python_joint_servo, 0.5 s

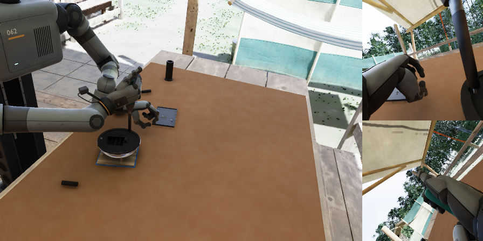R joints 59 49 -71 93 -134 -38 -59, 507 98 1039, -36 88 31, 93 31 19, 0, tips 71 94 78, 24 39 86, 6 33 78, -12 29 72. L joints 11 35 -39 121 141 86 -84, 556 167 810, 66 12 -74, -53 -63 -57, 1, tips 17 -34 107, 25 -59 109, 6 -43 75, -13 -40 67. Torso joints 584. Base. Camera 1068 -659 1478, -36 76 -55, 87 48 10
right.servo_j([1.023, 0.856, -1.246, 1.618, -2.338, -0.659, -1.029])
right.gripper.move(0.000)
right.move_thumb(0.071, 0.094, 0.078)
right.move_index(0.024, 0.039, 0.086)
right.move_middle(0.006, 0.033, 0.078)
right.move_ring(-0.012, 0.029, 0.072)
left.servo_j([0.198, 0.607, -0.678, 2.117, 2.463, 1.503, -1.473])
left.gripper.move(0.001)
left.move_thumb(0.017, -0.034, 0.107)
left.move_index(0.025, -0.059, 0.109)
left.move_middle(0.006, -0.043, 0.075)
left.move_ring(-0.013, -0.040, 0.067)
torso.move(0.584)
base.move(0.000, 0.000, 0.000)

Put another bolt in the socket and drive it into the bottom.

right.servo_j([1.032, 0.853, -1.250, 1.609, -2.342, -0.655, -1.022])
right.move_thumb(0.067, 0.095, 0.079)
right.move_index(0.024, 0.039, 0.079)
right.move_middle(0.006, 0.034, 0.071)
right.move_ring(-0.012, 0.030, 0.067)
left.servo_j([0.198, 0.607, -0.678, 2.118, 2.462, 1.503, -1.473])
